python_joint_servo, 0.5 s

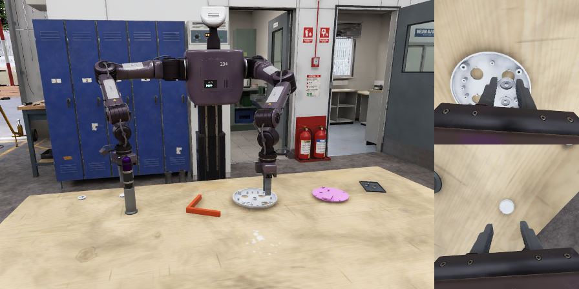R joints 88 82 -123 100 -55 -6 -23, 359 -446 826, 0 0 -100, -77 -64 -1, 48. L joints 78 9 -111 49 -66 6 34, 579 101 817, -1 0 -100, 99 -16 -1, 33. Torso joints 785. Base. Camera 1615 -292 1273, -95 18 -24, 19 98 -2
right.servo_j([1.535, 1.424, -2.143, 1.751, -0.965, -0.106, -0.402])
right.gripper.move(0.048)
left.servo_j([1.367, 0.152, -1.932, 0.848, -1.143, 0.104, 0.591])
left.gripper.move(0.033)
torso.move(0.785)
base.move(0.000, 0.000, 0.000)

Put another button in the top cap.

left.servo_j([1.341, 0.135, -1.942, 0.806, -1.120, 0.105, 0.575])
left.gripper.move(0.029)
